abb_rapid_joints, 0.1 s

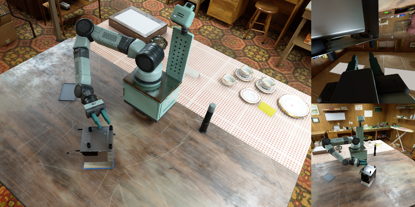R joints 81 82 58 128 36 36 32, 376 4 235, 34 94 -3, -94 34 -4, 35. Camera 862 542 1198, -58 -33 -75, -59 80 10
MoveAbsJ [81.0,81.8,57.9,127.5,35.7,35.6,32.0], vmax, fine, tool0;
g_MoveTo 34.8;

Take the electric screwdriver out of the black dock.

MoveAbsJ [77.6,77.3,60.3,131.1,34.5,30.6,34.0], vmax, fine, tool0;
g_MoveTo 54.2;
